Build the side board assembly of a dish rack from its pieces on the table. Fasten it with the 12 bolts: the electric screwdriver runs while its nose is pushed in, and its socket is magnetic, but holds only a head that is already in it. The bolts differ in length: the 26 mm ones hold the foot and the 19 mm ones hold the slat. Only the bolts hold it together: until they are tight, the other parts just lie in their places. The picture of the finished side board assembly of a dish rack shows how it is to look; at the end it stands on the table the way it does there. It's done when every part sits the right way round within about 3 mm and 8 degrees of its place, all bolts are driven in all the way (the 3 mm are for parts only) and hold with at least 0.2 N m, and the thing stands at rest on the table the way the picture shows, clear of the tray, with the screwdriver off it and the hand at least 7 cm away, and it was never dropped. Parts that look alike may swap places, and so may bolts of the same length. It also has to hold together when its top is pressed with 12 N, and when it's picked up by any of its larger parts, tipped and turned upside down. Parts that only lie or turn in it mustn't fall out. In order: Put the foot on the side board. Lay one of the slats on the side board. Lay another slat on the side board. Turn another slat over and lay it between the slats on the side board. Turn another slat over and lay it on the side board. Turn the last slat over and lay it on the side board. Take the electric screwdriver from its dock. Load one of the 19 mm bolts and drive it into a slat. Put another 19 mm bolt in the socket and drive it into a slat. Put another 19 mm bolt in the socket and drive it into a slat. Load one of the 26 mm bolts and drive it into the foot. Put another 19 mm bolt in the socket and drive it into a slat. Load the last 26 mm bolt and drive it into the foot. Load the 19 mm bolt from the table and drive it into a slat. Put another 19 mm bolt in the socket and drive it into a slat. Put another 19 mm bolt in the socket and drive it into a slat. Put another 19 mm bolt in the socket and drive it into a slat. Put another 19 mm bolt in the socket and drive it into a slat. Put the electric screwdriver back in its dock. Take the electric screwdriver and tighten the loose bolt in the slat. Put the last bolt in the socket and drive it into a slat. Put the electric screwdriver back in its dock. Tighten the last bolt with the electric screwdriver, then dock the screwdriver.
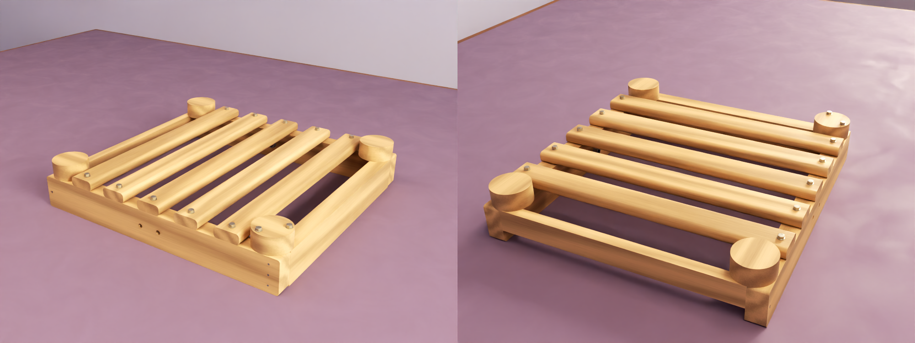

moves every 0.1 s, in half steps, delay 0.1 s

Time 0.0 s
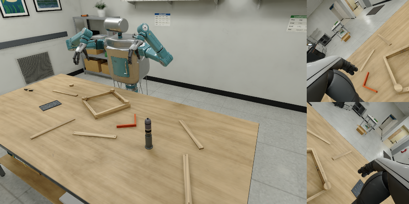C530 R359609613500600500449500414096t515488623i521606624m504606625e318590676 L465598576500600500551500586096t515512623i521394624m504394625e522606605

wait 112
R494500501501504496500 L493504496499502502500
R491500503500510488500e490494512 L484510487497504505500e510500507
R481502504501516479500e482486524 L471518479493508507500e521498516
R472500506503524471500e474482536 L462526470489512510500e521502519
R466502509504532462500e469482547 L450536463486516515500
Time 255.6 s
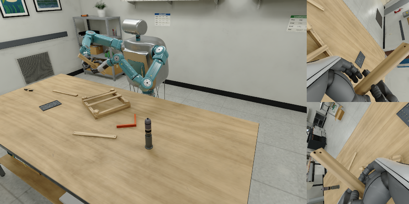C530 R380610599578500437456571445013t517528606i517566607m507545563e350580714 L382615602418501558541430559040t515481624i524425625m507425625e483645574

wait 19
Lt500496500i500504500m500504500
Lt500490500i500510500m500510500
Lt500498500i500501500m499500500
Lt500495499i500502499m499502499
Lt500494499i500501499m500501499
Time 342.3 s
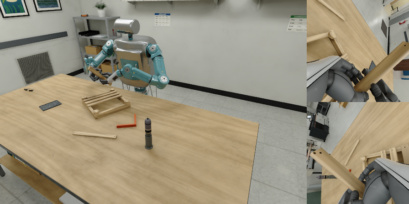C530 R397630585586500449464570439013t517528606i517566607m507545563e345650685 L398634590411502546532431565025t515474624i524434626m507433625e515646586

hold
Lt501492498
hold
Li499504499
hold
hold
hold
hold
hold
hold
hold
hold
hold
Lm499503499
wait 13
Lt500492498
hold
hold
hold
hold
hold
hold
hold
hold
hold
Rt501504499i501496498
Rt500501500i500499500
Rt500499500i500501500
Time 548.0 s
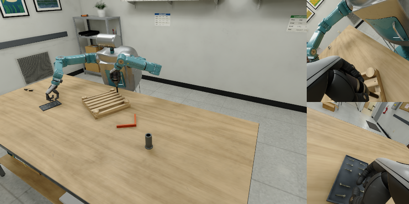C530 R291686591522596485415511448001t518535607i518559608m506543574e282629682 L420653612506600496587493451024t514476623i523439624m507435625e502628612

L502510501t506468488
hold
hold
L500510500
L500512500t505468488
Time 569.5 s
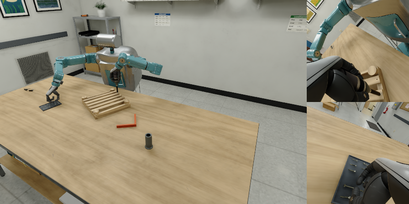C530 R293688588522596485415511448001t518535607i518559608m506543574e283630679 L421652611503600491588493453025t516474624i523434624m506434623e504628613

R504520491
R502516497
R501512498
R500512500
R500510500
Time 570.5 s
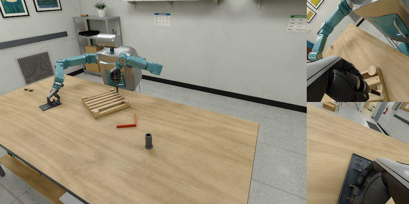C530 R293693586521596484415510448000t518535607i519558607m506543574e284633677 L421652611503600491588493453025t516474624i523434624m506434623e504628613

hold
L498498499
hold
hold
Ri499502502 Lt504467486
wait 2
Ri499502503
hold
Ri499503503
Ri499503502
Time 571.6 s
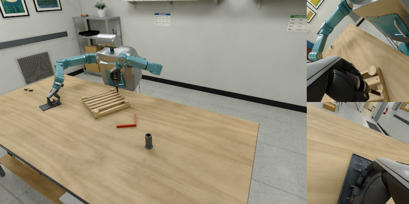C530 R294692586521596484415510448000t518535607i518558608m506543574e284633677 L421652611502600491588493453025t516474624i523434624m506434623e504628613

hold
hold
hold
hold
hold
Ri499503502
hold
hold
hold
Li499514495
hold
Lm499514494
Ri499504502
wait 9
Ri499503502
hold
hold
hold
hold
hold
hold
R499508502
Rt500504500i500496501
hold
Ri501495500
Rt500503500i501495500
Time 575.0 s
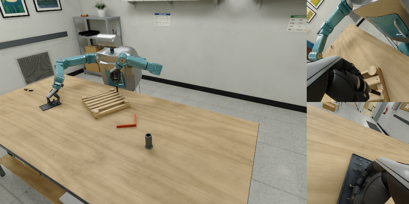C530 R293693586521596484415510448000t518539607i519555608m506543574e284633677 L420652611503600491588493453025t516474624i524434624m506434623e504628613

R502506501t500503500
Rt500499499i500501500
Rt500501498i500499499m500500499
Rt500502497i500498498m500500497
Rt500503498
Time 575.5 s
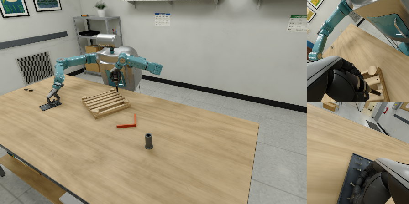C530 R293693586521596484415511448000t518539606i519553607m506543574e284633677 L420652611503600491588493453025t516474624i524434624m506434623e504628613

Ri500497499m500500497
Rt501504499m500500497
Rm500500497
Rm500500497
Rm500500497
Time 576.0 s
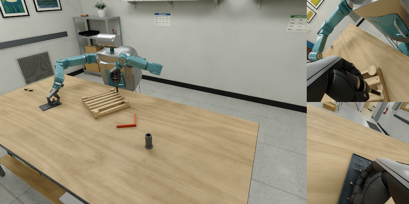C530 R294693586521596484415510448000t518540606i519552607m507544569e284633677 L420652611503600491588493453025t516474624i524434624m506434623e504628613

R501506503i501496498m500500497
R501508503t500503498m500500497
Rm500500497
Rm500501498
R502504501
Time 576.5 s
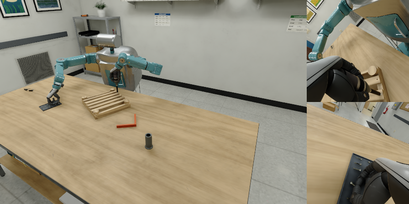C530 R293693586521596484415510448000t518539606i520552607m507544564e284633677 L420652611503600491588493453025t516474624i524434624m506434623e504628613

R501500503m500501499
R502492501
R502484501
R500478500
R497478501
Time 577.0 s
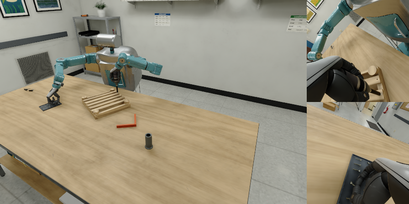C530 R294691586522596485415511448000t518539606i520552607m507545563e284632677 L420652611503600491588493453025t516474624i524434624m506434623e504628613

R498484499
R500492500
hold
hold
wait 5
R502498501 L500492500
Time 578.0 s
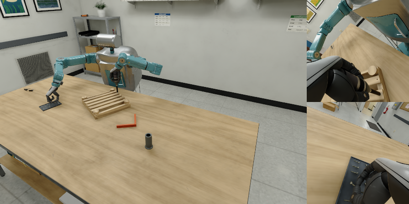C530 R293688586522596485415511448000t518539606i520552607m507545563e284631677 L420652611503600491588493453025t516474624i524434624m506434623e504628613

R502494501498500499500 L500486500e500488500
R503488502498496496500e496490507 L499476502
R504488505500494493500 L497466501
R506484509499492490500 L489456502501498503500
R508484513497488486500 L480454501501496503500
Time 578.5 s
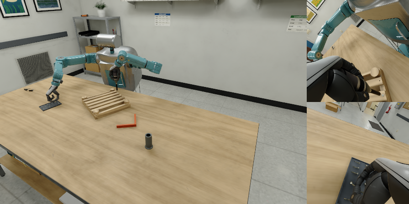C530 R295686587526596485417514446000t518539606i520552607m507545563e283630678 L420647611502600491588494454025t516474624i524434624m506434623e503626612

R511482517495484482500t500503499 L464450500502494504500
R513480520494484480500 L451448499505490508500
R519478522494482477500 L437452497506486509500
R522476524490478475500t500504498i501496497 L427458495507484512500
R523474527488476471500 L415466495507482512500e445478481
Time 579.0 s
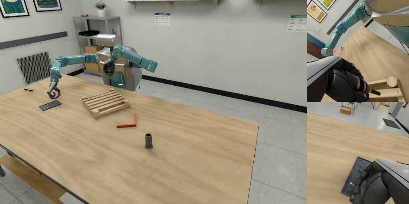C530 R299680592544589485430524433000t518539606i520552608m507545563e279630687 L407634611497600495592501462025t516474624i524434624m506434623e493620608

R524476530487474465500 L410470496508482513500
R527474535485472461500 L406474498508480513500
R531474537483472460500 L404478497509480515500
R532476538481472459500 L403480499509480515500e441482492
R535480537480472458500 L403482499510480514500
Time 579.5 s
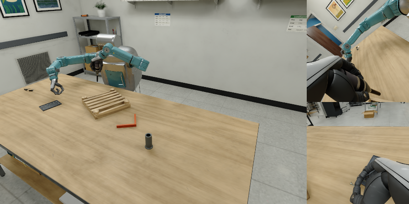C530 R308672601573568489458532415000t518539606i520552607m507545563e275634699 L382627610486599502597514479025t516474624i524434624m506434623e477615603

R532482535480476461500 L401482498510480511500
R530486531483478465500t500504499 L401488495511482512500
R529488529483482467500 L402492496511482512500
R527490528484484470500 L405494495511480512500e436490503
R522492524484486473500i500495497e500522514 L410500496510482511500
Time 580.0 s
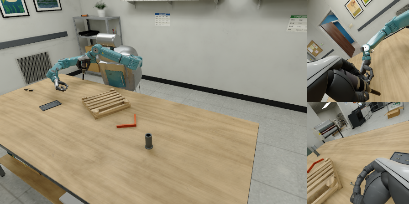C530 R317667610592540496485525404000t517540606i520552607m507545563e274641707 L356624610476597509597525497025t516474624i524434624m506434623e458612602

R518496519486490477500t501504498i500497499 L418510497508486510500i497514495
R515494514489492481500 L433512499506488509500
R513498513491494485500 L448518499506490506500
R511500509493496488500i500496498 L463520498504494505500
R509500508495496492500e504520505 L476518504
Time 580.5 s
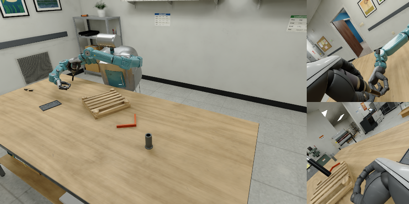C530 R321665614597522500496516401000t518541606i520551607m507545563e275647710 L337627609469594513595530510025t516474624i523434624m506434623e444612604

R504498505496498495500t501504498 L486512503499498502500
R502500501 L494510501
L499506502
hold
L500498500
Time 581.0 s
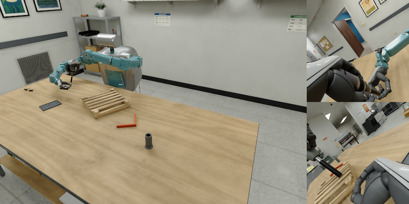C530 R322665615598520501498514401000t518541606i519551607m507545563e275649711 L334631610467594512594531511025t516474624i523434624m506434623e442614604

hold
Lm500514493
hold
Lt503467487
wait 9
Lt502467487
hold
hold
hold
hold
hold
hold
